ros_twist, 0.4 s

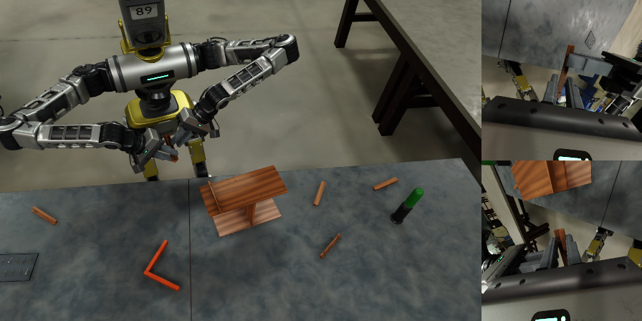R 384 -37 1053, 0 70 -71, 0 -71 -70, 17. L 345 -8 1065, 0 -71 -71, 0 -71 71, 16. Base. Camera 1083 -109 1880, -57 26 -78, 38 92 3

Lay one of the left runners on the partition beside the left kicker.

right_twist: {linear: {x: 0.000, y: 0.000, z: 0.000}, angular: {x: 0.00, y: 0.00, z: 0.00}}
right_gripper: {position: 0.000}
left_twist: {linear: {x: -0.001, y: -0.019, z: -0.021}, angular: {x: 0.00, y: 0.00, z: 0.00}}
left_gripper: {position: 0.016}
cmd_vel: {linear: {x: 0.000, y: 0.000}, angular: {z: 0.000}}
